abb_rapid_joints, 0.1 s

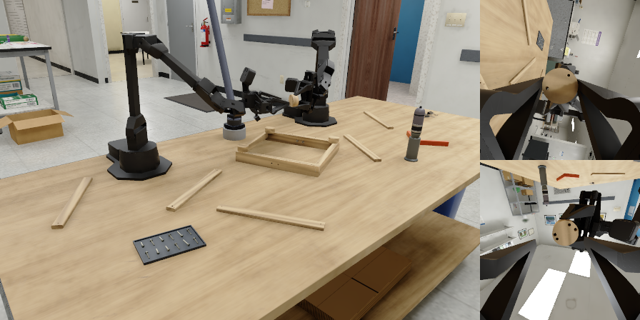R joints 41 1 128 141 48 -151, 361 -87 237, 37 93 1, -93 37 0, 61. L joints 49 17 102 122 36 -35, 370 -33 234, 20 -97 -11, 13 -9 99, 39. Camera 1199 -961 512, -71 59 -37, 64 77 0
T_ROB_R: MoveAbsJ [40.6,1.4,128.2,140.8,47.5,-150.8], vmax, fine, tool0;
T_ROB_R: g_MoveTo 60.8;
T_ROB_L: MoveAbsJ [48.5,16.5,101.7,122.0,35.8,-35.2], vmax, fine, tool0;
T_ROB_L: g_MoveTo 39.5;

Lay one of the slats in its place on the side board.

T_ROB_R: MoveAbsJ [36.6,0.8,128.7,131.4,50.3,-142.1], vmax, fine, tool0;
T_ROB_R: g_MoveTo 52.9;
T_ROB_L: MoveAbsJ [48.1,16.7,101.0,114.3,36.9,-33.7], vmax, fine, tool0;
T_ROB_L: g_MoveTo 29.5;
